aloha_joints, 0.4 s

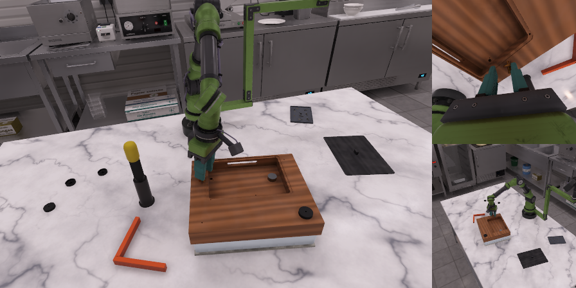R joints -11 27 -21 95 -20 75 103, 416 -63 129, -10 -13 -99, 74 -67 1, 31. Camera 941 -127 592, -80 16 -58, 23 97 -5
[-0.197, 0.477, -0.363, 1.666, -0.345, 1.310, 1.792, 0.33]

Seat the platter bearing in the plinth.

[-0.306, 0.650, -0.410, 1.497, -0.583, 1.582, 1.815, 0.33]
